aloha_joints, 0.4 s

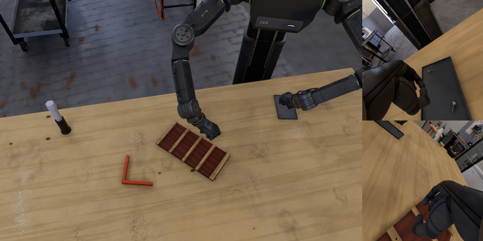R joints 69 41 -95 60 126 -54 -84, 561 -227 82, -1 0 -100, 12 99 0, 12, tips 14 22 90, 14 56 92, 5 36 62, -8 34 55, -18 33 50. L joints 73 38 -116 102 -70 59 84, 311 126 47, -5 7 -100, 85 53 0, 0, tips 15 -34 90, 16 -45 92, 6 -37 58, -8 -34 52, -18 -33 47. Torso joints 777. Base. Camera 1233 -248 1200, -54 -9 -84, -17 99 1
[1.270, 0.667, -2.033, 1.774, -1.223, 1.032, 1.461, 0.00, 0.015, -0.034, 0.090, 0.016, -0.045, 0.092, 0.006, -0.037, 0.058, -0.008, -0.034, 0.052, -0.018, -0.033, 0.047, 1.197, 0.718, -1.652, 1.046, 2.195, -0.951, -1.461, 0.15, 0.014, 0.022, 0.090, 0.014, 0.056, 0.092, 0.005, 0.036, 0.062, -0.008, 0.034, 0.055, -0.018, 0.033, 0.050, 0.777, 0.000, 0.000, 0.000]

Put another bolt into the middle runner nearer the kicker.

[1.229, 0.658, -1.963, 1.764, -1.228, 0.937, 1.340, 0.00, 0.015, -0.036, 0.089, 0.016, -0.044, 0.091, 0.006, -0.037, 0.059, -0.008, -0.034, 0.053, -0.018, -0.033, 0.047, 1.198, 0.717, -1.652, 1.045, 2.193, -0.950, -1.460, 0.15, 0.014, 0.022, 0.090, 0.015, 0.057, 0.092, 0.005, 0.036, 0.062, -0.008, 0.034, 0.055, -0.018, 0.033, 0.050, 0.777, 0.000, 0.000, 0.000]
